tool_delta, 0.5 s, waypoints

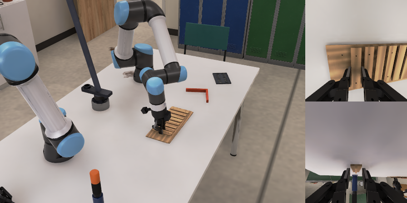R -544 988 858, 76 65 1, -2 1 100, 30. L 29 977 1349, 11 98 17, 46 -20 87, 22. Camera 1013, -1 52 85, 100 2 0

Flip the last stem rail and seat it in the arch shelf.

R500500500500500500489 L500500500500500500515
